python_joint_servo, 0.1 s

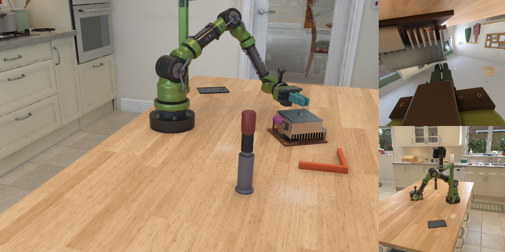R joints -58 56 -22 102 -103 90 -56, 458 112 106, 64 -76 -2, 76 64 -3, 8. Camera 464 -1164 485, -30 88 -36, 95 32 0
arm.servo_j([-1.020, 0.974, -0.376, 1.772, -1.800, 1.564, -0.972])
arm.gripper.move(0.008)

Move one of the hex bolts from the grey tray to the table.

arm.servo_j([-0.998, 0.947, -0.349, 1.775, -1.826, 1.592, -0.993])
arm.gripper.move(0.000)
